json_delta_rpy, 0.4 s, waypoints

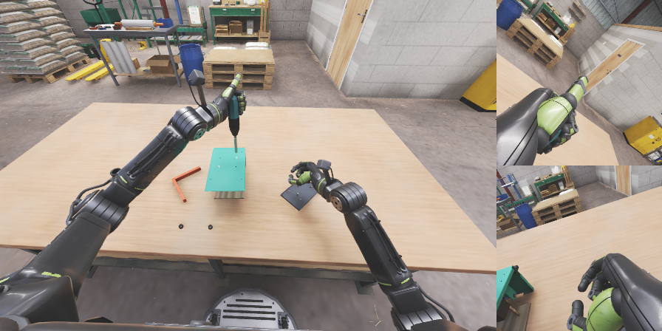R 511 -134 884, 32 73 -61, 91 -41 -1, 5, tips 18 33 106, 18 62 108, 6 43 74, -10 40 66, -22 39 60. L 617 2 1115, 30 -95 -12, -95 -31 2, 0, tips 65 -96 80, 22 -35 67, 5 -34 71, -11 -34 72, -28 -40 77. Base. Head 2 47. Camera 103 2 1367, 68 2 -73, 3 -100 0

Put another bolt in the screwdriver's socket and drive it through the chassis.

{"right": {"position": {"x": 13.4, "y": -29.7, "z": -33.6}, "rotation": {"roll": -13.4, "pitch": 6.1, "yaw": -25.5}, "grip": 0.04, "thumb": {"thumb_x": 0.0, "thumb_y": -0.1, "thumb_z": 0.0}, "index": {"index_x": 0.1, "index_y": -0.8, "index_z": 0.0}, "middle": {"middle_x": 0.4, "middle_y": -0.3, "middle_z": -0.3}, "ring": {"ring_x": 0.0, "ring_y": -0.1, "ring_z": 0.0}, "little": {"little_x": 0.3, "little_y": 0.1, "little_z": -0.7}}, "left": {"position": {"x": -0.1, "y": -0.4, "z": 1.1}, "rotation": {"roll": 0.4, "pitch": 0.1, "yaw": 0.0}, "thumb": {"thumb_x": -0.1, "thumb_y": -0.1, "thumb_z": -0.1}, "index": {"index_x": -0.5, "index_y": -2.4, "index_z": -4.4}, "middle": {"middle_x": -0.1, "middle_y": -2.4, "middle_z": -6.4}, "ring": {"ring_x": 0.3, "ring_y": -1.8, "ring_z": -4.2}, "little": {"little_x": 0.0, "little_y": 0.6, "little_z": -2.5}}, "base": {"forward": 0.0, "left": 0.1, "turn_left": 0.0}}
